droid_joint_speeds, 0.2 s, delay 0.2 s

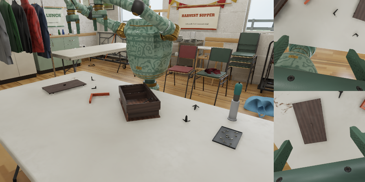R joints 143 54 -116 88 161 -129 80, 478 -360 434, 0 0 -100, 5 100 0, 110. L joints 129 -13 -85 58 164 -130 120, 416 -123 456, 0 0 -100, -6 -100 0, 110. Torso joints 310. Base. Camera 1269 940 515, -70 -61 -36, -65 76 -1

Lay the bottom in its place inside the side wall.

[0.00, -0.01, 0.00, -0.01, 0.00, 0.00, 0.00, 0.00, -0.13, 0.27, 0.02, 0.19, -0.14, 0.06, -0.12, 0.00, 0.000, 0.000, 0.000, 0.00]
